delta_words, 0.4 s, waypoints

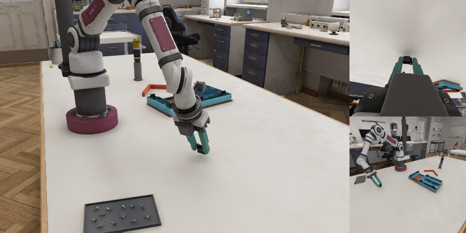R 69 393 742, 25 88 40, -85 0 53, 26. Camera 1186, 0 38 93, 100 0 0

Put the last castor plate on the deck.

R right 4 up 3 away 3 tipnear 22 tipleft 13 close 3
